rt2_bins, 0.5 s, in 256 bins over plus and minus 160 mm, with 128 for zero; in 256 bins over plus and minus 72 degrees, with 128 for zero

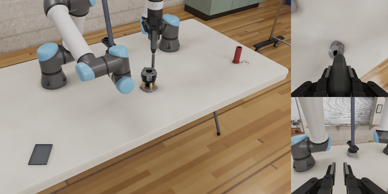R 395 -210 240, -97 20 -17, 20 98 0, 17. L 386 62 316, 1 -1 -100, 69 73 0, 32. Camera 1531 -727 985, -66 43 -61, 54 84 1

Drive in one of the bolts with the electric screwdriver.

0 128 128 128 128 128 128 204 129 128 125 128 128 128 191
